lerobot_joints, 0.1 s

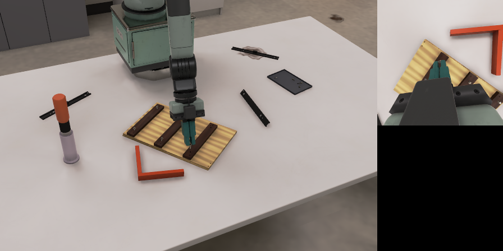R joints 6 54 1 112 12 -10 -9, 517 -85 53, 40 -6 -92, -16 -99 0, 6. Camera 1382 -508 884, -70 34 -63, 42 91 2
{"j1.pos": 6.5, "j2.pos": 54.2, "j3.pos": 1.2, "j4.pos": 112.2, "j5.pos": 11.9, "j6.pos": -10.0, "j7.pos": -8.8, "grip.pos": 6}

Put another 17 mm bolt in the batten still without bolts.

{"j1.pos": 6.5, "j2.pos": 54.6, "j3.pos": 1.3, "j4.pos": 112.0, "j5.pos": 11.8, "j6.pos": -10.3, "j7.pos": -8.8, "grip.pos": 0}
